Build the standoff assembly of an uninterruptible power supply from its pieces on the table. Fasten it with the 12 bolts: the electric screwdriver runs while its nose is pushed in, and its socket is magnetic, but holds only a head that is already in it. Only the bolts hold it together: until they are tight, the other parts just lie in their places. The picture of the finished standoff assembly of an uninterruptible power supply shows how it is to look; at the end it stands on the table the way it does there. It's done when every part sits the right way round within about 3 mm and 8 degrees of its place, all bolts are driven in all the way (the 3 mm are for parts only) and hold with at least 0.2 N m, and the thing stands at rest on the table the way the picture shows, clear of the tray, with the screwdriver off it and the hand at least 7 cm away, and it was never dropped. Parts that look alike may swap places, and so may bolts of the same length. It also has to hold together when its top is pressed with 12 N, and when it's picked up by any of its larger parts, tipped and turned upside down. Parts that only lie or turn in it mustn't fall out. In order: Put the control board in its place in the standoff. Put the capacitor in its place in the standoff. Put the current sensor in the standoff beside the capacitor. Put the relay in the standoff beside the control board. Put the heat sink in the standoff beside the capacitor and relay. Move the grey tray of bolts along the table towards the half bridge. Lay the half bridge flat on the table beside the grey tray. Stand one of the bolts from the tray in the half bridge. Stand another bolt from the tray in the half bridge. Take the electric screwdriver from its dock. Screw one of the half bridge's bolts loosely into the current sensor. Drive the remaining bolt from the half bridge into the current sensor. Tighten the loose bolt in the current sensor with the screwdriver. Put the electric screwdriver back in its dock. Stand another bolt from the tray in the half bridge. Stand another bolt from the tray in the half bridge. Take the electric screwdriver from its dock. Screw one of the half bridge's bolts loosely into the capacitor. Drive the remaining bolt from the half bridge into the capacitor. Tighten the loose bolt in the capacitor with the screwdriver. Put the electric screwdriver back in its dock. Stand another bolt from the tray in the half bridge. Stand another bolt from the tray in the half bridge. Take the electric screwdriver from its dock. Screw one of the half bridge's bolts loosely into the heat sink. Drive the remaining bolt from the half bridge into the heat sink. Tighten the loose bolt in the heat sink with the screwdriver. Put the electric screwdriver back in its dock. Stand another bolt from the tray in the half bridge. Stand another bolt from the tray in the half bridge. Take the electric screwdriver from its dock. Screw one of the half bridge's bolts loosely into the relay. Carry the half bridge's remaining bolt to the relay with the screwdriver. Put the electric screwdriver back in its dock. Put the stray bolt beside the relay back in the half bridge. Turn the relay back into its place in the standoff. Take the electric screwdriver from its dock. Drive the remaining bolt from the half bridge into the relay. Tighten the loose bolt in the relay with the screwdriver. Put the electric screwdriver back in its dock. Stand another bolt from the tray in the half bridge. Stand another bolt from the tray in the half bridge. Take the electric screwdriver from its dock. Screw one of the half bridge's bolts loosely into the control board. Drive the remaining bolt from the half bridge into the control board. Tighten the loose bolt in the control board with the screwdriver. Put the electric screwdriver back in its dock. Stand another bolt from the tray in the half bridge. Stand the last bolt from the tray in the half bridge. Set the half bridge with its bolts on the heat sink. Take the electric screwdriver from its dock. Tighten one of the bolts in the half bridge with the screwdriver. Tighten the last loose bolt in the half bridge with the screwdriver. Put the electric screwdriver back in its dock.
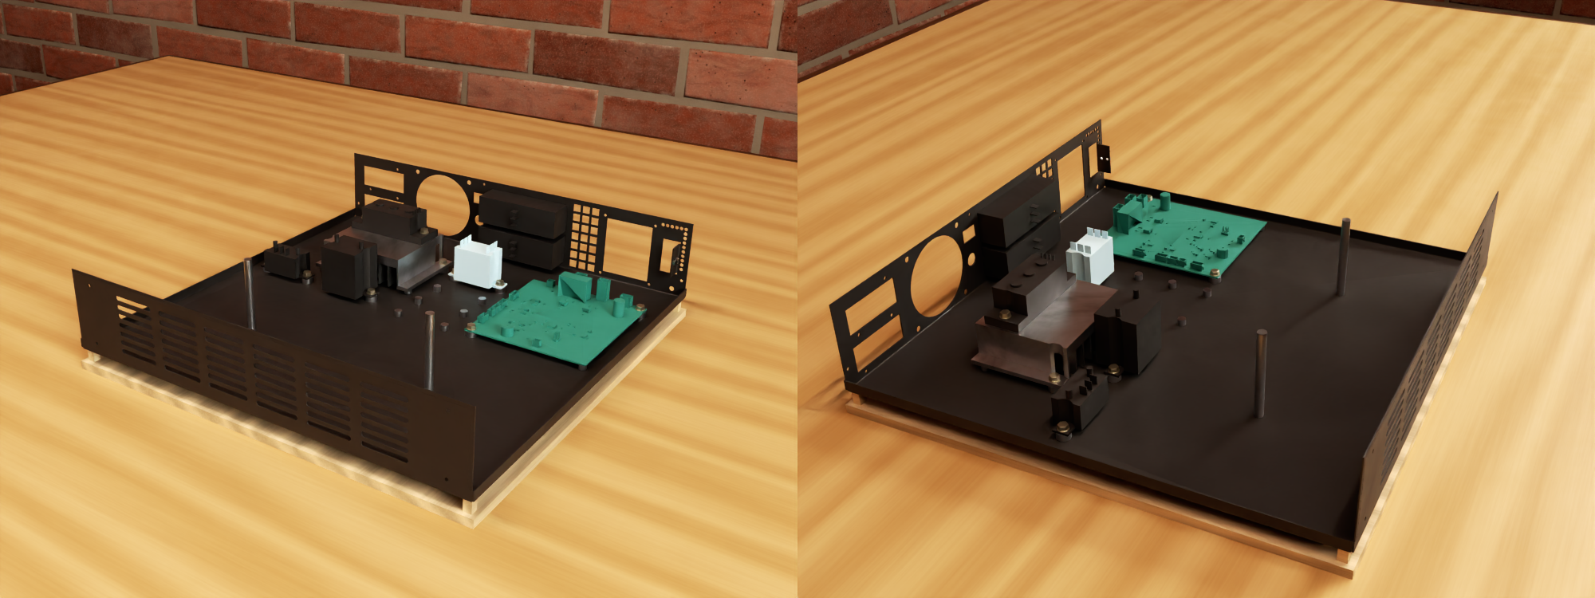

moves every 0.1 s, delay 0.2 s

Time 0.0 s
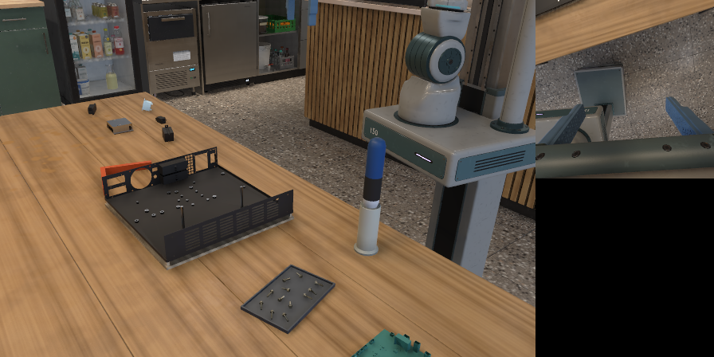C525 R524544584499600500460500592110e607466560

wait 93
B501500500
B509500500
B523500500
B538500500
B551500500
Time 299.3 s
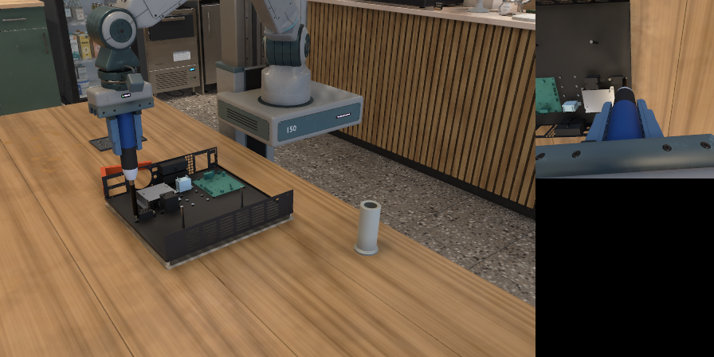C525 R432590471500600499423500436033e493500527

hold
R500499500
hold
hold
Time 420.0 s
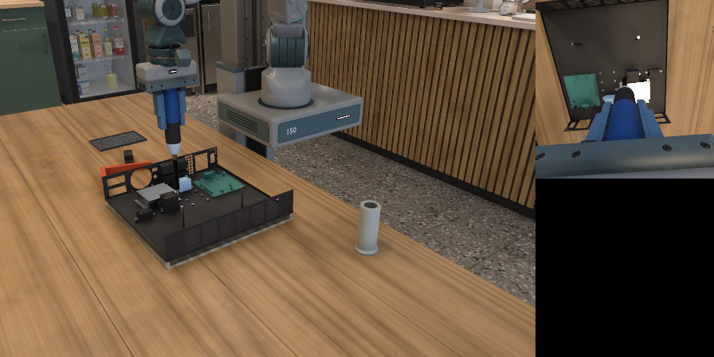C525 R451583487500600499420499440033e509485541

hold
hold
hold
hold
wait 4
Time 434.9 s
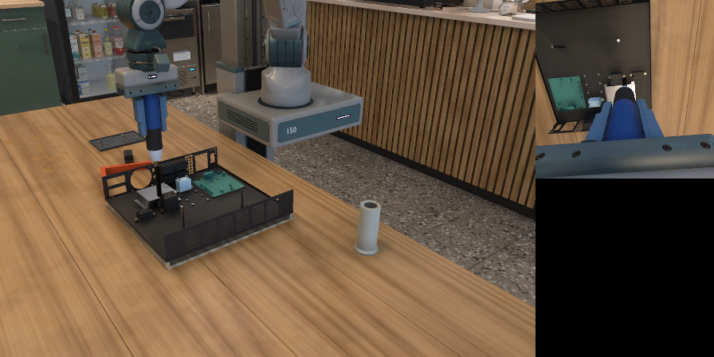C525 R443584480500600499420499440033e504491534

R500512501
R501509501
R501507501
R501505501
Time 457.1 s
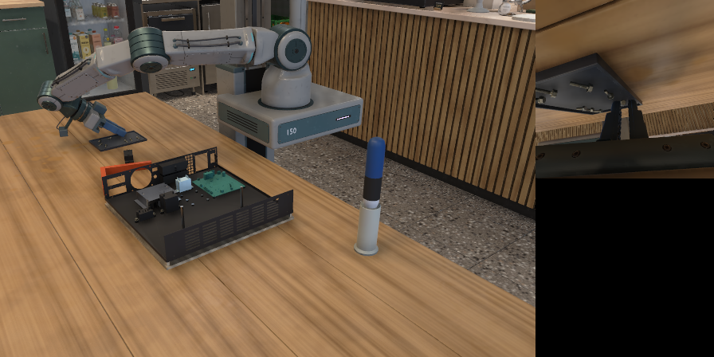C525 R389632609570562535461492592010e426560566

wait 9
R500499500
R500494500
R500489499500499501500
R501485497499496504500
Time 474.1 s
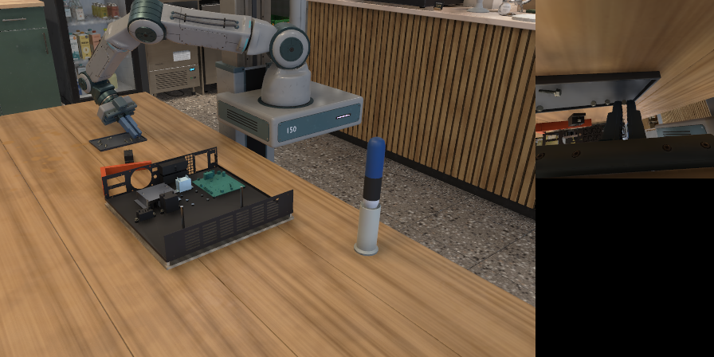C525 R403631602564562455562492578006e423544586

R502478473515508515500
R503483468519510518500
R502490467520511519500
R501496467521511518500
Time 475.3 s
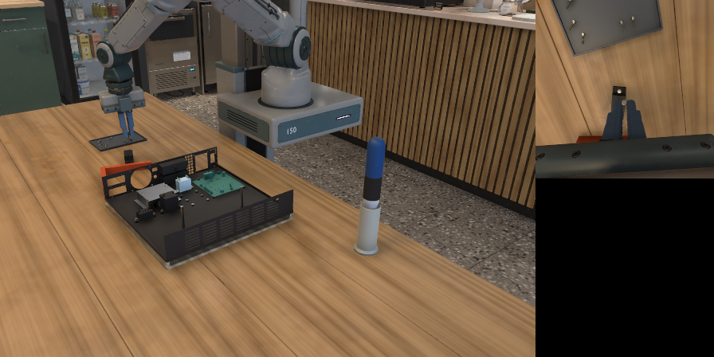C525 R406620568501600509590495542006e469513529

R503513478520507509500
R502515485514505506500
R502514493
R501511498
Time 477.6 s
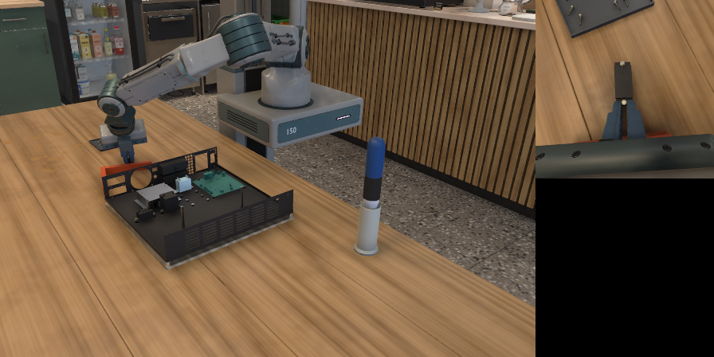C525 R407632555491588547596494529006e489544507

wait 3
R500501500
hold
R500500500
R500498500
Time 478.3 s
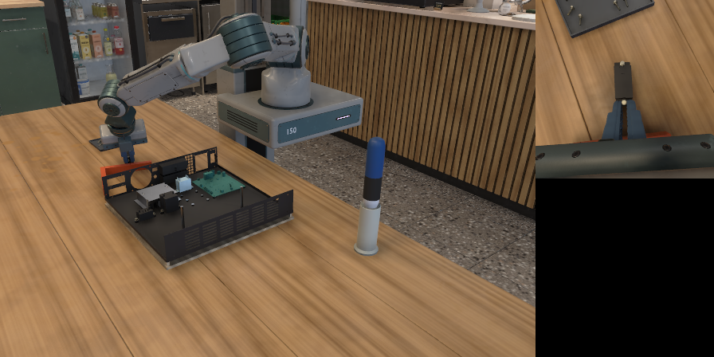C525 R407632555491588547596494529006e490544507

hold
R500498500
hold
R500499501
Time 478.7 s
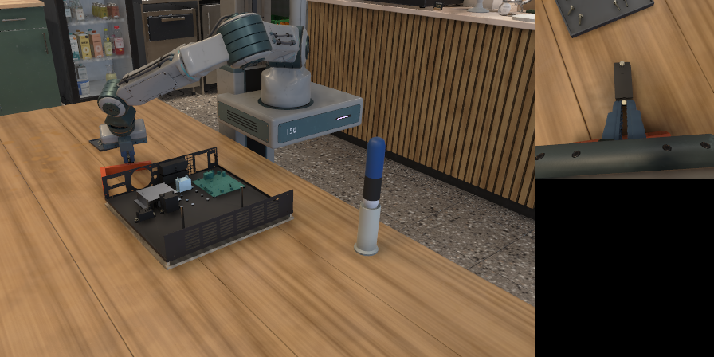C525 R407632555491588547596494529006e490544507

hold
R500501501
R500502501
R500503500
hold
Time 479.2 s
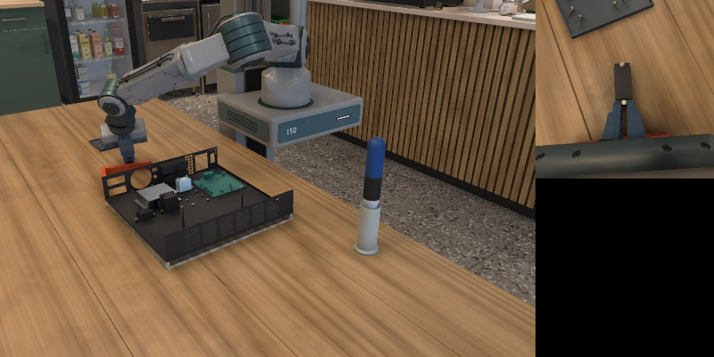C525 R407631556491588547596494529006e489543507

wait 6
R500502500
R500501500
R500500500
R500499500
R499498500
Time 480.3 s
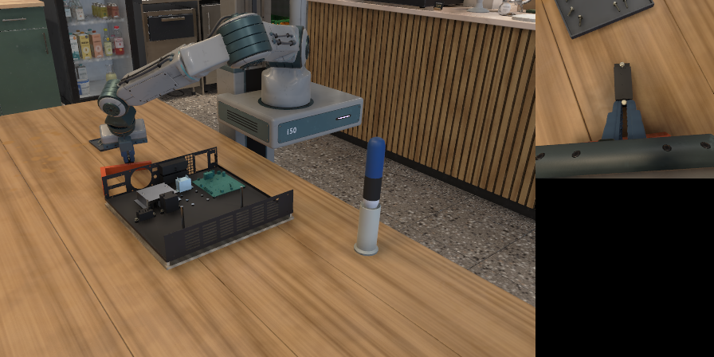C525 R407632556491588548596494529006e489544507

hold
hold
R500501501
R500502501
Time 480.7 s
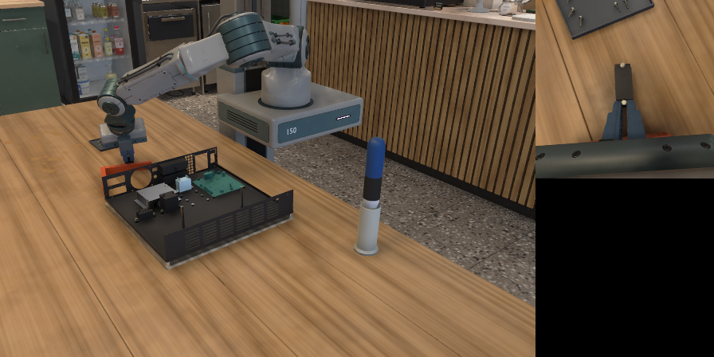C525 R407631556491588547596494529006e489543507

R500503501
hold
R500503500
hold
hold
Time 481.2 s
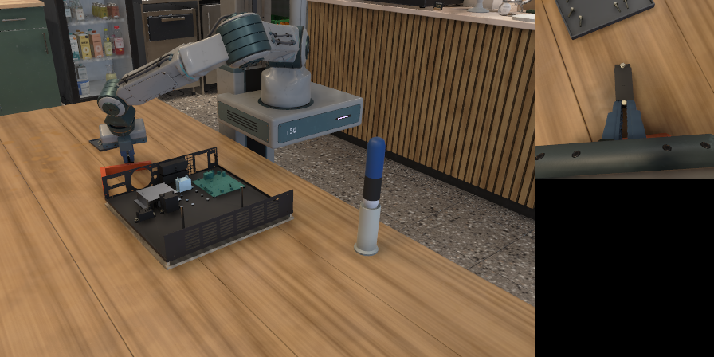C525 R407632556491588548596494529006e489544507

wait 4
R500502500
hold
R500500500
R500499501
R501498501
R501498500
R501499499
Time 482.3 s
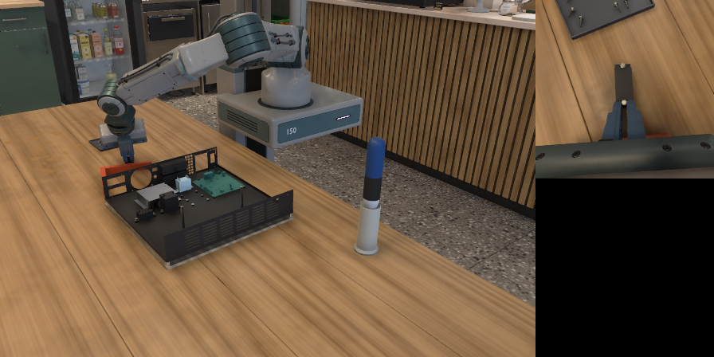C525 R407631556491588547596494529006e489543507

R501501499
R501502500
R500503500
R500503500
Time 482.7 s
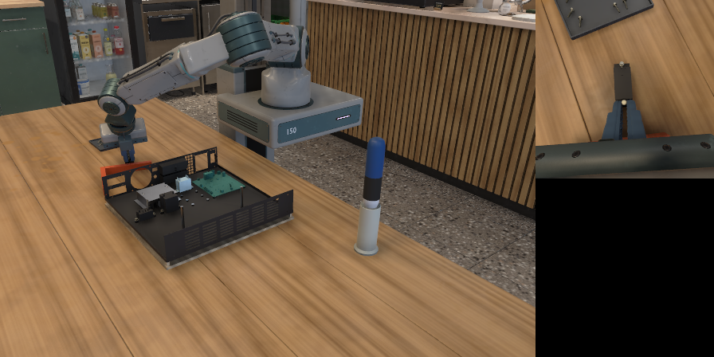C525 R408631556491588547596494529006e489543507

hold
R500503500
hold
hold
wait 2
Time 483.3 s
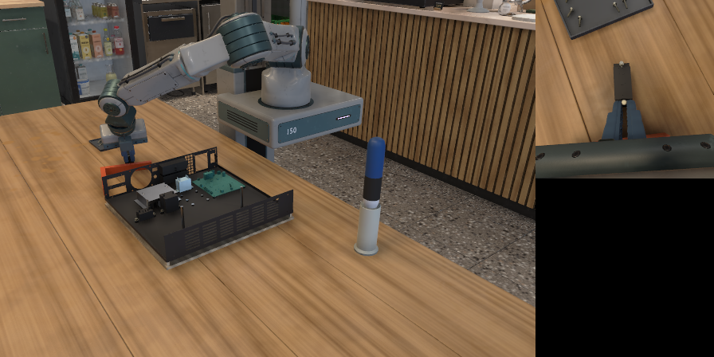C525 R408632556491587548596494529006e489544507

hold
R499502500
R499501500
R499500500
R500499499
hold
R500499499
hold
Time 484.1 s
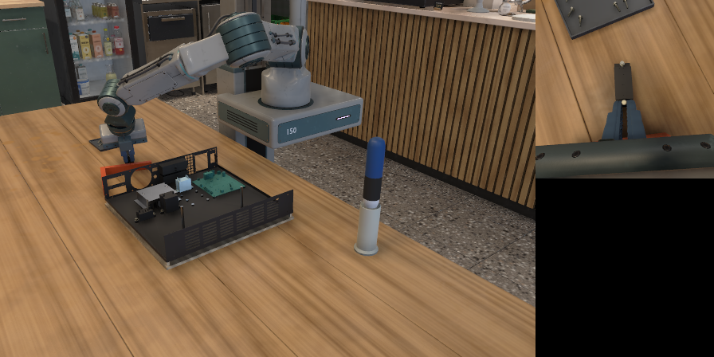C525 R407632556491588547596494529006e489543507

R499501500
R499502500
hold
R500502500
hold
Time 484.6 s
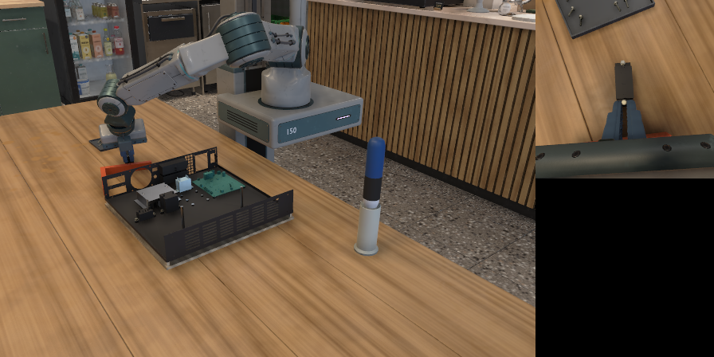C525 R407632556491588547596494529006e489543507

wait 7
R500501500
R500500500
R500499500
R501498500
R502498500
R502500500
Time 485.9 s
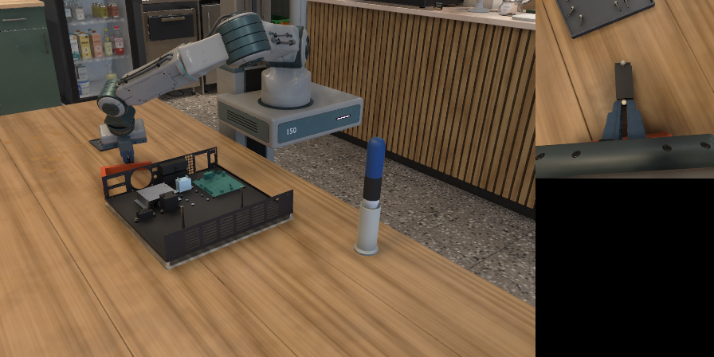C525 R407632556491588547596494529006e489543507

R501502500
hold
R500502500
R500502500
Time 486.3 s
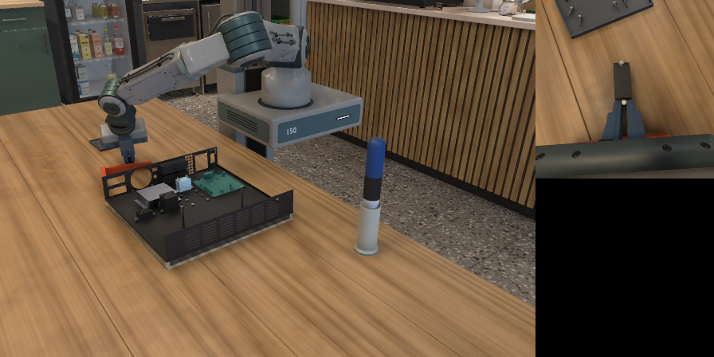C525 R408631556491588547596494529006e489543507

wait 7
R500501499
R500500499
R500499500
R500498500
R500498500
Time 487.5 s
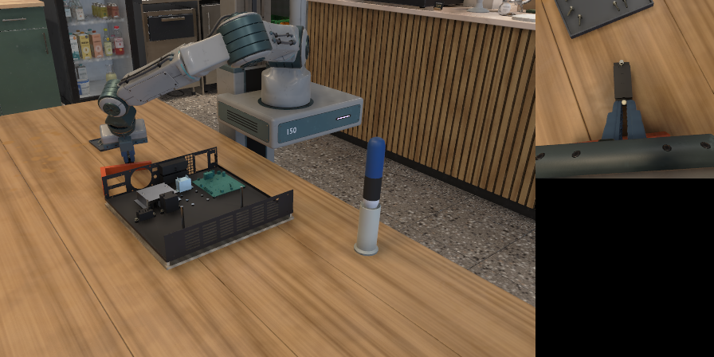C525 R408632556491588547596494529006e490543507

R500499499
R499501499
R499502499
R500503500
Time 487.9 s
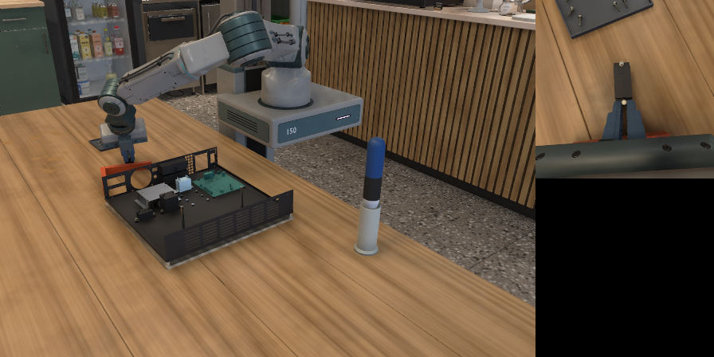C525 R408631555491588547596494529006e490543507

hold
R501502500
hold
hold
hold
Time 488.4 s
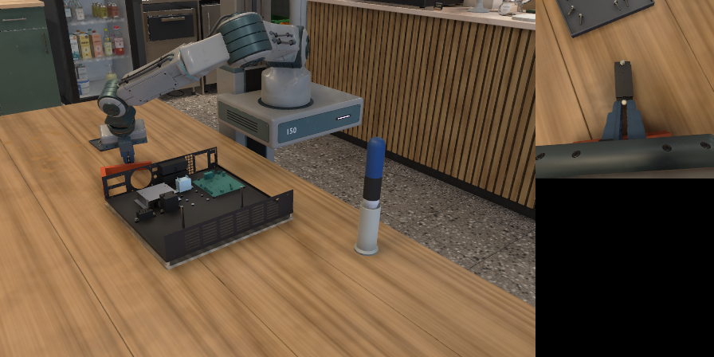C525 R407632555491588547596495529006e489543507

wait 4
R501501500
R500499500
R500498500
hold
R501499501
hold
R500501500
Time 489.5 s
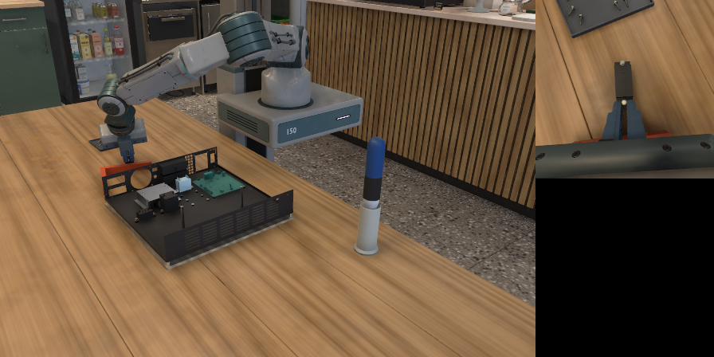C525 R407631555491588547596494529006e489543507

R500503500
R500503500
R501502500
hold
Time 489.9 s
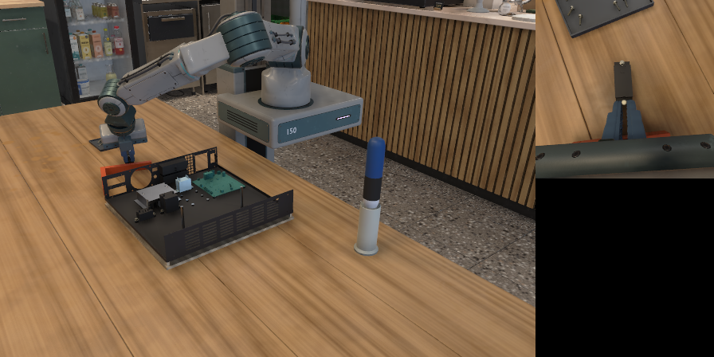C525 R408631555491588547596494529006e489543507

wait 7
R501501500
R501499500
R501498501
R500498503
hold
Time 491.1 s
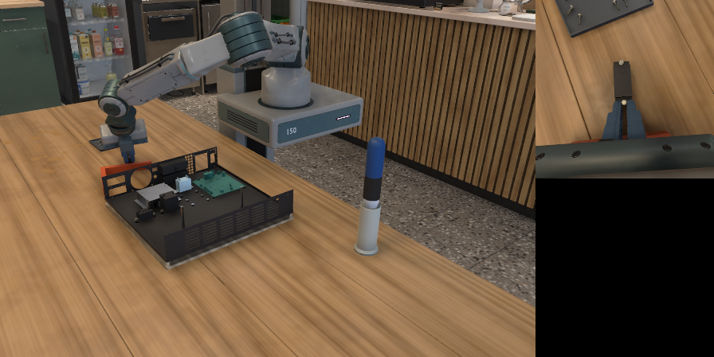C525 R408632555491588547596494529006e490543507

R500501502
R500502502
R500503502
R500503501
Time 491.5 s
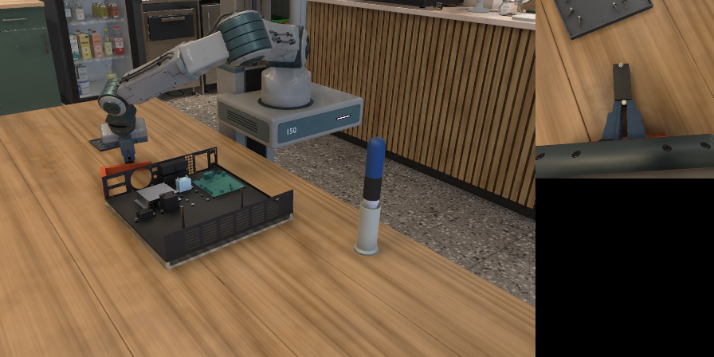C525 R408631556491588547596494529006e489542507

hold
R500503500
hold
hold
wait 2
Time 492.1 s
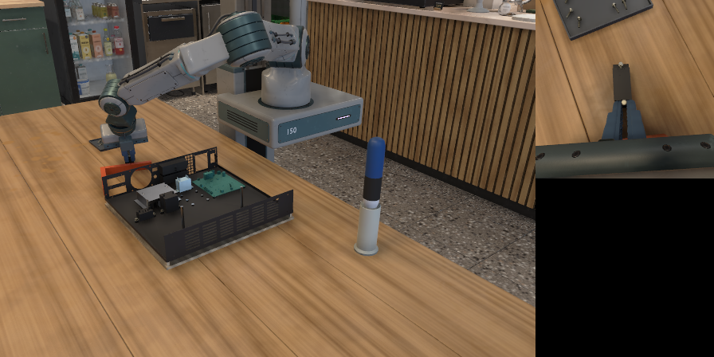C525 R408632556491587548596494529006e489543507

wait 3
R500501500
hold
R499500500
R499499500
hold
R500500500
R500501500
R500502500
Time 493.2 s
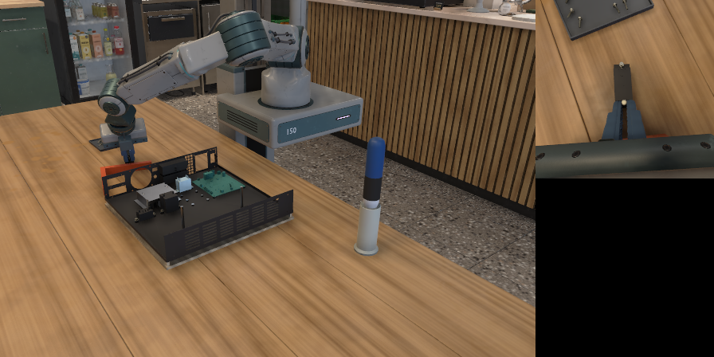C525 R407631556491588547596494529006e489543507

R500502499
R500503499
R500503499500500500500
hold
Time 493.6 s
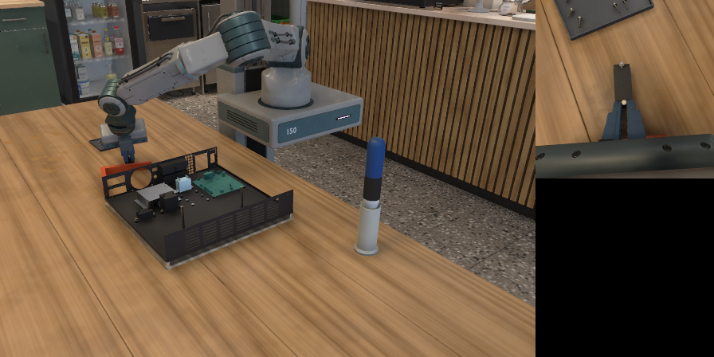C525 R407632556491588547596494529006e489543507

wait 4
R500502499
R500501499
R500500499e501502499
R500499499
R500499498
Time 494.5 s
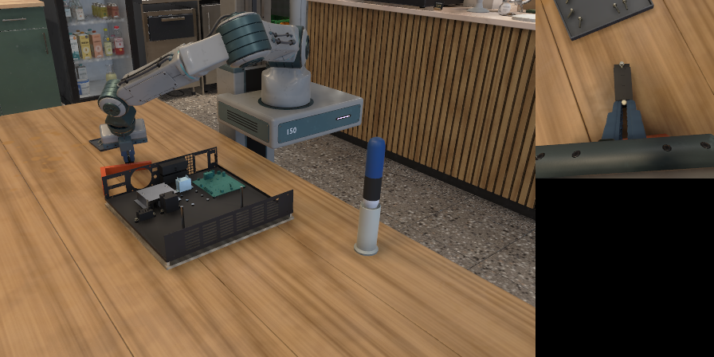C525 R407632556491587548596494529006e489543507

R499499498
R500499498
R500500499
R500502500
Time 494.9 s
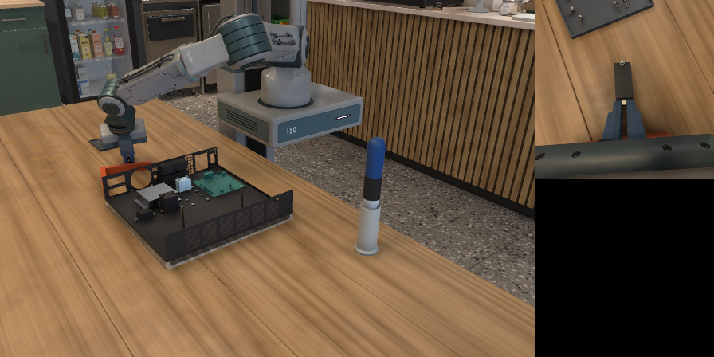C525 R407631556491588547596494529006e489544507

R500503500
R500503500
hold
hold
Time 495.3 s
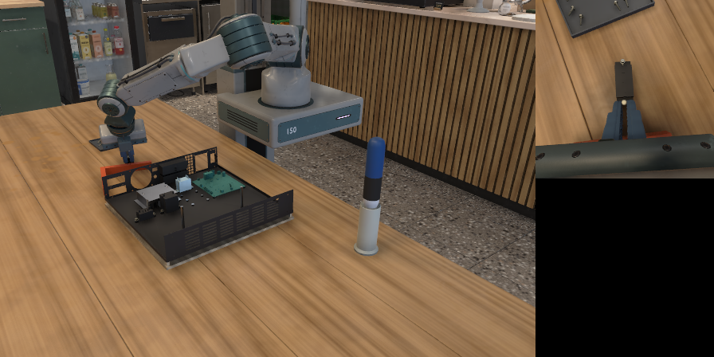C525 R407632555491588547596494529006e490544506

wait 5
R500502500
R500501500
R500500500
R500499500
R501498500
R501499500
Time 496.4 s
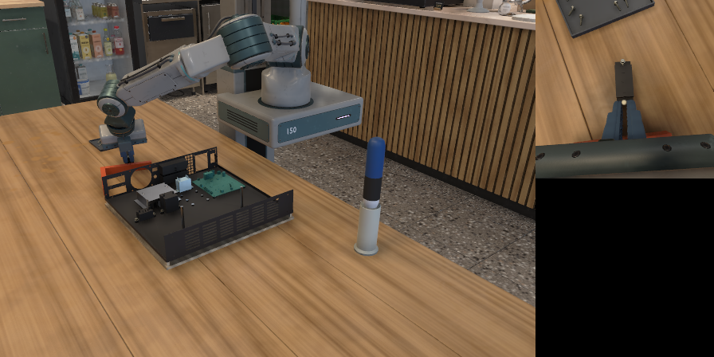C525 R407632555491587548596494529006e490544506

R501500500
R501502500
R501502500
R500502500
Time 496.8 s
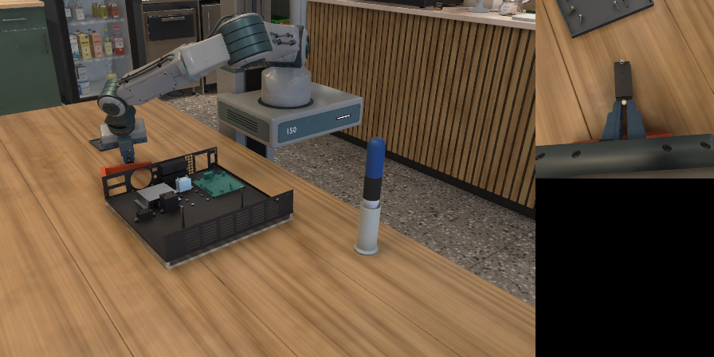C525 R407631555491588547596494529006e490544507

R500502500
R500503500
hold
hold
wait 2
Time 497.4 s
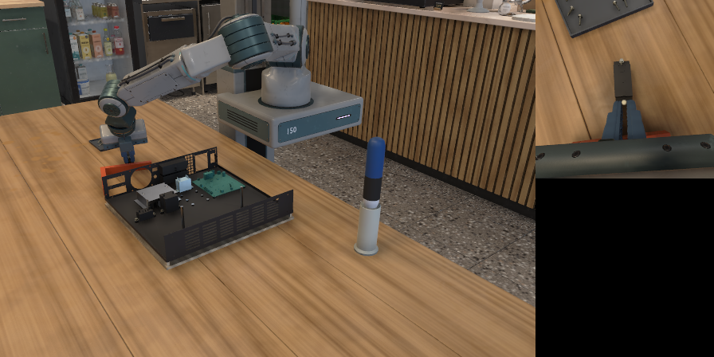C525 R408632555491587548596495529006e490544506

hold
R500502500
hold
R500501500
R500500500
R500499501
R500499502
R499499503
hold
